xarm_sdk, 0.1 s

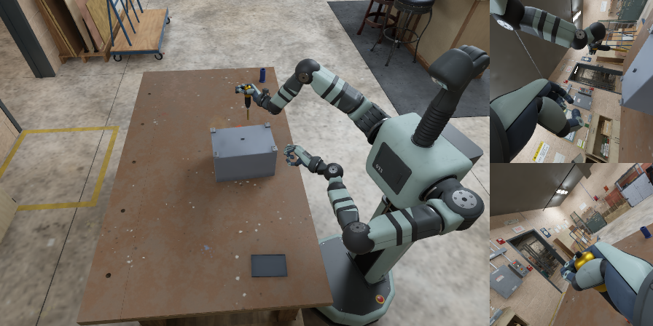R 443 -688 418, 93 -37 8, -37 -93 3, 0, tips 13 34 101, 18 37 103, 4 32 102, -10 38 102. L 393 -256 364, 67 -47 -57, -8 72 -69, 6, tips 14 -26 91, 15 -53 92, 5 -37 62, -9 -34 55. Base. Camera 817 465 1251, -22 -63 -75, -94 33 0
right.set_servo_cartesian([443.2, -688.4, 418.1, 21.7, -85.1, 136.7])
right.set_gripper_position(0)
right.move_thumb(12.6, 33.9, 101.4)
right.move_index(17.7, 36.5, 103.3)
right.move_middle(4.1, 32.3, 101.9)
right.move_ring(-10.2, 37.8, 102.2)
left.set_servo_cartesian([393.1, -256.3, 364.5, -129.7, 26.4, -145.5])
left.set_gripper_position(64)
left.move_thumb(14.0, -26.1, 90.7)
left.move_index(14.9, -52.7, 91.6)
left.move_middle(5.4, -36.8, 62.1)
left.move_ring(-8.5, -33.6, 55.2)
base.move(0.0, 0.0, 0.0)

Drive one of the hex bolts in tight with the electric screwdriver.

right.set_servo_cartesian([495.1, -698.6, 418.0, 26.9, -85.0, 132.8])
right.move_thumb(21.7, 53.9, 92.4)
right.move_index(12.6, 8.7, 81.7)
right.move_middle(4.7, 27.5, 98.5)
right.move_ring(-10.1, 38.4, 102.2)
left.set_servo_cartesian([392.5, -256.0, 364.6, -129.7, 26.4, -145.5])
left.set_gripper_position(63)
left.move_thumb(14.1, -26.1, 90.7)
left.move_middle(5.4, -36.8, 62.3)
left.move_ring(-8.5, -33.6, 55.3)
